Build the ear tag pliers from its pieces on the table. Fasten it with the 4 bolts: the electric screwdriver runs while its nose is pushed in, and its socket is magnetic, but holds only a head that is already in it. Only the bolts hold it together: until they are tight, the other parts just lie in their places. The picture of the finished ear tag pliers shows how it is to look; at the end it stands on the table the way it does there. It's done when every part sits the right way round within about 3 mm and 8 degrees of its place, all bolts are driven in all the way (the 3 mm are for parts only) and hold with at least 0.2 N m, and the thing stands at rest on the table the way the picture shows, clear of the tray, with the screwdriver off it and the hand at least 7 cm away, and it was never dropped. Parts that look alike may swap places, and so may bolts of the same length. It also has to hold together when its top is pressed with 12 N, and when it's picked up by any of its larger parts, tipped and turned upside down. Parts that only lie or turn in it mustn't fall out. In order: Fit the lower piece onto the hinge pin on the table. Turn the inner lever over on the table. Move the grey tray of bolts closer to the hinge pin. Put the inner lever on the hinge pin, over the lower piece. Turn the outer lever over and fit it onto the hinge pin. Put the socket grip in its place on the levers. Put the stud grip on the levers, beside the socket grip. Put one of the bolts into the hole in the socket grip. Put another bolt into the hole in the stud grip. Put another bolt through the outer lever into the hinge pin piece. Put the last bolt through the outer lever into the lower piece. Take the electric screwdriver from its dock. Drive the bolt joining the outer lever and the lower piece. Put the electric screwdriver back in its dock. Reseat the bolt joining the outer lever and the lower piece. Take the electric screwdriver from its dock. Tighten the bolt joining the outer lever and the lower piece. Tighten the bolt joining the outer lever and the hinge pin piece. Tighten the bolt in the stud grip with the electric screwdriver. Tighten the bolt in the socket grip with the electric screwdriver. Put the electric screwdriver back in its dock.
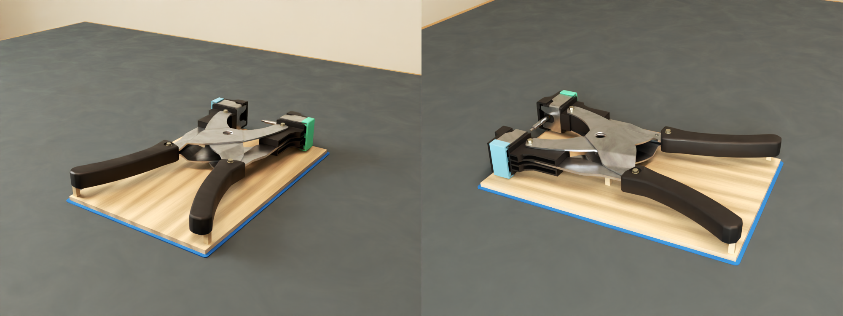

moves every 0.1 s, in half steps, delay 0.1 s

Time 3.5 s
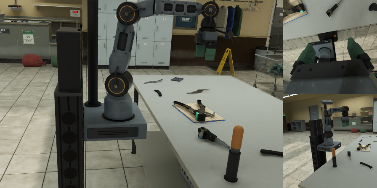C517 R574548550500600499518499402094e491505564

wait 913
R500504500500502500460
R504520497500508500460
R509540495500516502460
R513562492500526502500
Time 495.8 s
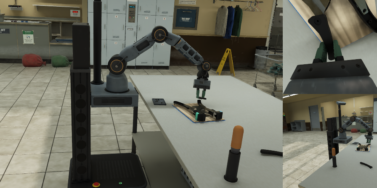C517 R601628661493597475400495508022e533534675

R498508502
R498506502
R498508500
hold
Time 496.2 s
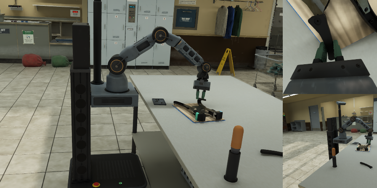C517 R601630662493597475400495508022e534535675

R500504498
R502504498
R504504497
hold
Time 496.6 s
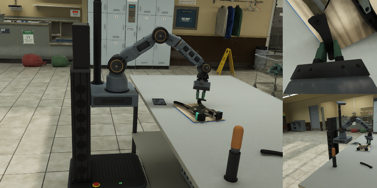C517 R601630662493597476400494508022e534535675

R501504496
R497504496
R495504497
R497504494
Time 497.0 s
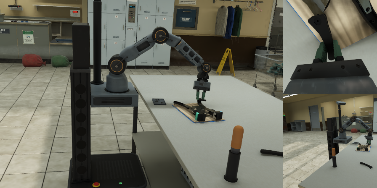C517 R601630661493597476400495508022e534535675

R499504494
R499506494504500499500
R497510494512500498500
R497512494516500498500
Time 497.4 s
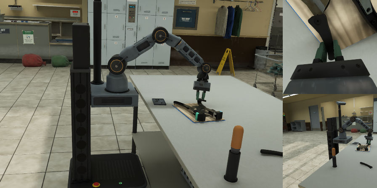C517 R601631661494598479400495508022e534535674

R499512496516500498500
R500510498514498498500
R500510500512498498500
R500510500510496497500
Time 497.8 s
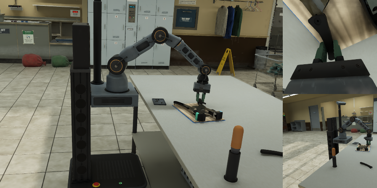C517 R601633661495599490400496507022e534535671

R500508500510496499500
R500506500506496499500
R498506498504498499500
R498506498502502500500
